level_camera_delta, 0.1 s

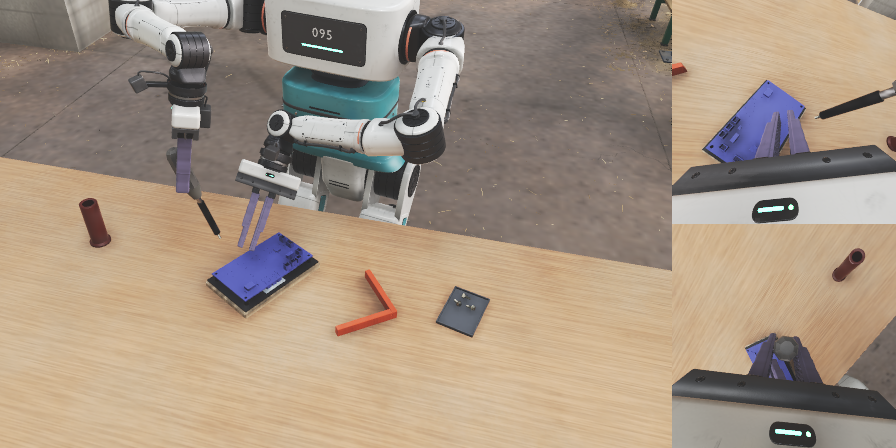R -294 653 918, -17 98 -15, -21 11 97, 30. L -180 804 908, -31 76 -57, -94 -33 7, 14. Base. Camera 893, 1 64 77, 100 -1 0

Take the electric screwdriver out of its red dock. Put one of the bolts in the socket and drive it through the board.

R519504474495467516470 L515504490486509479500 B500500500
